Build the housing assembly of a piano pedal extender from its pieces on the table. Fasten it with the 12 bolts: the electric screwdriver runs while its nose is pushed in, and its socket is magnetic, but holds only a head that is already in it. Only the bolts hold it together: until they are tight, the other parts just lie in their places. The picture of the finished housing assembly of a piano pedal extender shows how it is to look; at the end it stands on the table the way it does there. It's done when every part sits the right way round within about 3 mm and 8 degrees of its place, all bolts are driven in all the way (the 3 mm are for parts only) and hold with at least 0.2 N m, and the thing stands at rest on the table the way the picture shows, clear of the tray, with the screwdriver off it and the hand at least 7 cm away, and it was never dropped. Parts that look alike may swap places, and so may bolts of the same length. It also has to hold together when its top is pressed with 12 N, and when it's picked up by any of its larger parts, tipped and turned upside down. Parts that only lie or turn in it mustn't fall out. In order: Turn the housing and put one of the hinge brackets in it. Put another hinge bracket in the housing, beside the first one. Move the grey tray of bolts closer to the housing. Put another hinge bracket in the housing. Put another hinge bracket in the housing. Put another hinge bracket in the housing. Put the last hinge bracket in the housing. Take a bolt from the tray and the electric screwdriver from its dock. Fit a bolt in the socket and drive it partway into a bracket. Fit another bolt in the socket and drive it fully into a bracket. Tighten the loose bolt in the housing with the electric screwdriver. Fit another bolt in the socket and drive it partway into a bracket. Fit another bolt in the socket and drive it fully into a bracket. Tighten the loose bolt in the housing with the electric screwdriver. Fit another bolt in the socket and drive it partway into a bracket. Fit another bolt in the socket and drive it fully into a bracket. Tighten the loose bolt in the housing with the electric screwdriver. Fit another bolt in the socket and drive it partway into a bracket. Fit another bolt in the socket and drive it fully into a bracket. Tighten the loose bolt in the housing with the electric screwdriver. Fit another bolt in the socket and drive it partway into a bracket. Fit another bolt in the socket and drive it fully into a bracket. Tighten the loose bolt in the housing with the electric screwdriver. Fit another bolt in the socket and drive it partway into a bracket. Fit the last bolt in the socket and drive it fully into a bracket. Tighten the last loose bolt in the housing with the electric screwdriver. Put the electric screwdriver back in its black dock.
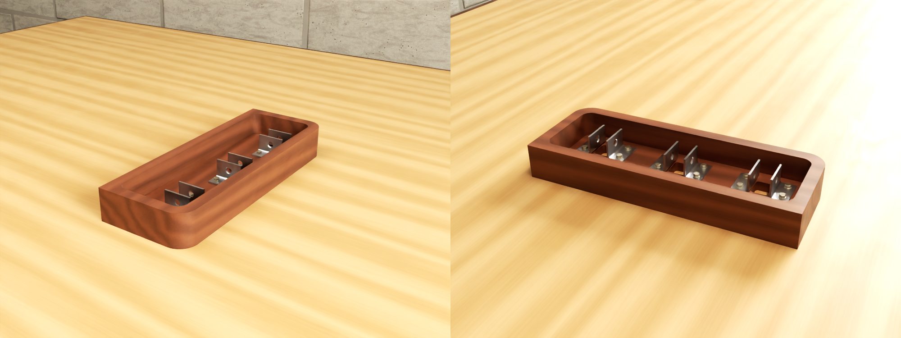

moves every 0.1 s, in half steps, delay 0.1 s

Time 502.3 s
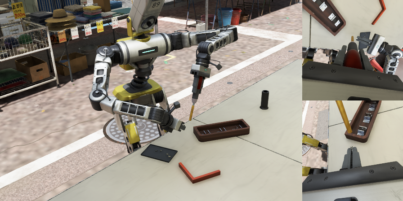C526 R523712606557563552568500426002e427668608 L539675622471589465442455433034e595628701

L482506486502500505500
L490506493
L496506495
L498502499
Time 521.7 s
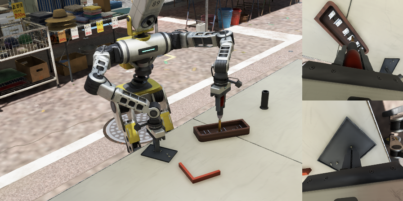C526 R489733592500600500459500591002e425646603 L569695617501600500435500424034e587630686

hold
hold
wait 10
L502500501
L502504501
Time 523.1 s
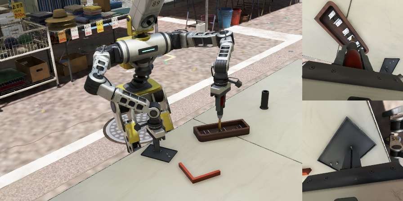C526 R489733592500600500459500591002e425646603 L569695617501600500435500424034e587629686

L501504503
hold
hold
hold
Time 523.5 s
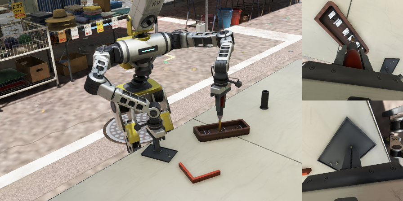C526 R489733592500600500459500591002e425646603 L569696618501600499435500424034e588630687

hold
hold
hold
hold
L500502500
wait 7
R500498500
R498492499 L500506500
R500486500500498500500 L502510501
R504478502501490498500 L502514501
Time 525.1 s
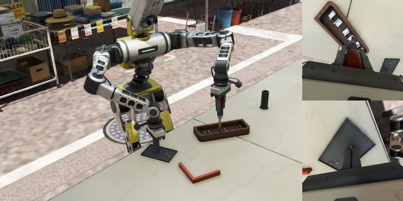C526 R489732592500600500459500591002e425645603 L569696617501600499435500424034e588630687

R507470504505478496500 L502516501
R513470505506462492500 L500516500
R521476507507448488500 L500516500
R525482509507436483500
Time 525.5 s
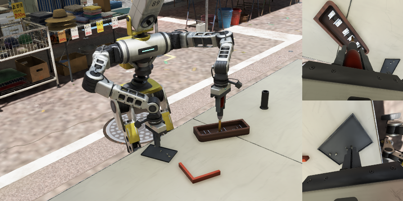C526 R491726593504600504440500580002e423643603 L569697617501600499435500424034e587630686

R527486509508428481500
R527488509505426478500
R527488509504426475500
R527488509501426473500
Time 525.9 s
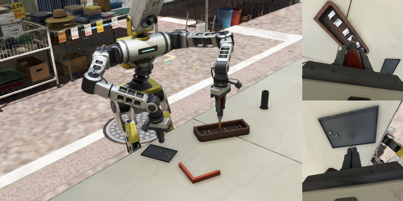C526 R497722595516598513408509538002e422645603 L569697617501600499435500424034e587630686

R527488509499426472500
R527488509495428470500
R528490510494430468500e502510501
R528488510493430467500
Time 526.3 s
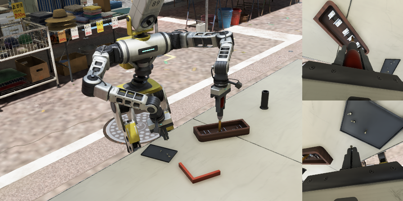C526 R503720598526594523406530485002e421648603 L569697617501600499435500424034e587630686

R526488511489430465500
R526490511488432462500
R526490511486434461500
R527490509485436460500
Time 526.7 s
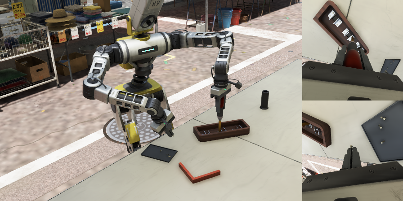C526 R508717600537587533438549439002e421652604 L569697617501600499435500424034e587631686

R527492509484436458500
R527492509480438456500
R527494509479440455500
R527494509478442452500
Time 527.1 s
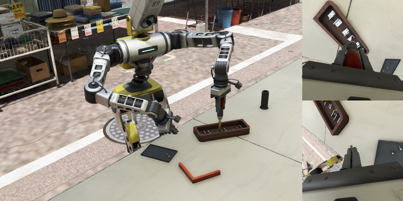C526 R515715603547578542497549413002e423659605 L569697617501600499435500424034e587631686

R525492509476444451500
R526492507474446450500
R526492507474448450500
R523494508476454456500
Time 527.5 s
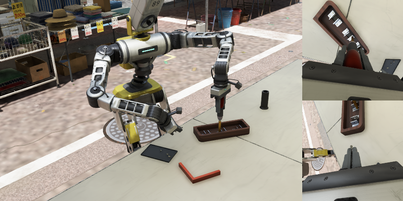C526 R520713604554568549543528414002e425664607 L569697617501600499435500424034e587631686

R517494507479464462500
R513496505485476472500
R507500504490486481500
R504500502496492491500
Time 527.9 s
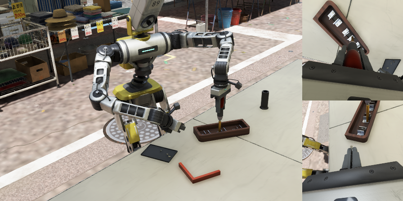C526 R523712606559561553566502425002e427668609 L569698617501600499435500424034e587631686

hold
hold
hold
hold
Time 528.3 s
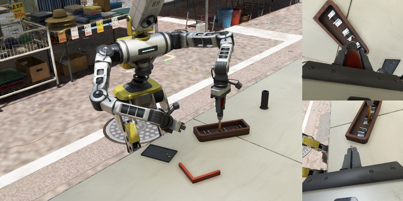C526 R523712606559560554568500427002e427669609 L569698617501600499435500424034e587631686

hold
L502506501
L501504503498500499500
L499500511494500499500
L497498519486500497500
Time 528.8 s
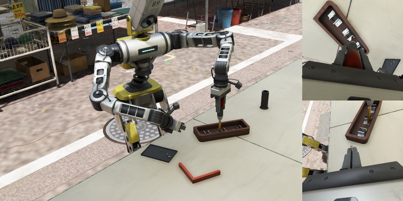C526 R523712606559560554568500427002e427669609 L569697618501600499435500424034e588630687

L495502531476500494500
L493506539470500493500
L494510542467500494500
L493512539468500492500
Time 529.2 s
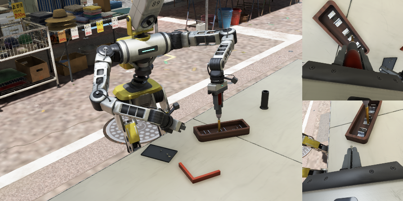C526 R523712606559560554568500427002e427669609 L568697624505598481435488425034e595630699

L494514537470500493500
L496514534473500495500
L498512526480500496500
L497506519488500498500
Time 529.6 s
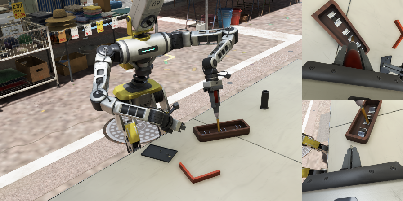C526 R523712606559560554568500427002e427669609 L567700633509588454434471431034e600634717

L497500514494500499500
L496494512
L496492512
L497492510
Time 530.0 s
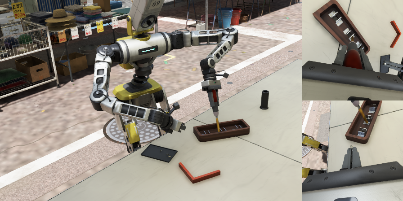C526 R523712606559560554568500427002e427669609 L566700636510586451433469432034e601635720

L499496506
hold
hold
hold
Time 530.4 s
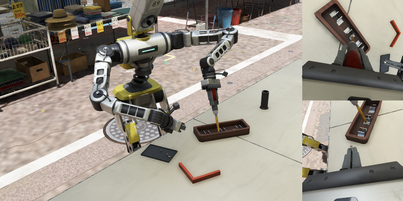C526 R523712606559560554568500427002e427669609 L566699637510586450433469432034e601635721

hold
hold
hold
hold
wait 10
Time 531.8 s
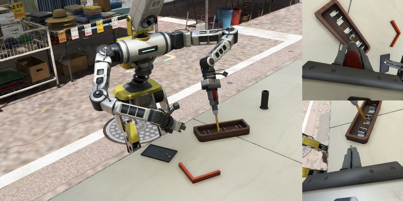C526 R523712606559560554568500427002e427669609 L566699637510586450433469432034e601635721

hold
hold
hold
hold
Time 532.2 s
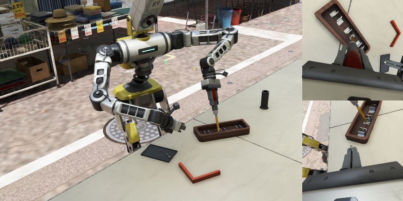C526 R523712606559560554568500427002e427669609 L566699637510586450433469432034e601635721

hold
L500496500503500499500
L499492497504500500500e498486490
L501488489510500503500
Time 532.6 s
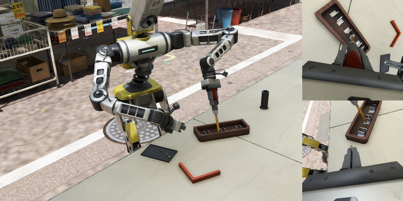C526 R523712606559560554568500427002e427669609 L566699637510587451433469432034e601634721

L504486484518500505500
L508484477523500503500
L508482472526502502500
L506484471527502505500
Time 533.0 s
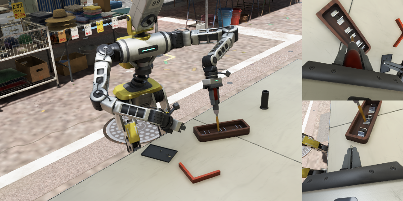C526 R523712606559560554568500427002e428668609 L567697634508592462434477429034e600630714

L504486471529500506500
L504490471527500505500
L505492469527502505500
L505498473525502504500
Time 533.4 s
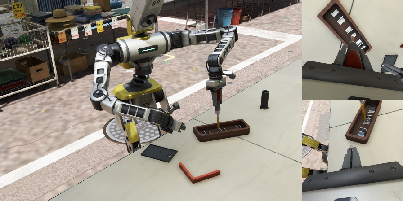C526 R523712606559560554568500427002e428668609 L568694627504598483434490426034e595627701

L503500477519500503500
L503502486511500501500
L501502494504500500500
L501502498502500501500
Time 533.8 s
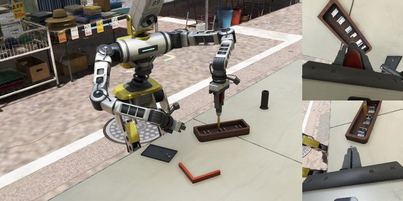C526 R523712606559560554568500427002e428668609 L569694622501600498433499425034e590628691

hold
hold
hold
hold
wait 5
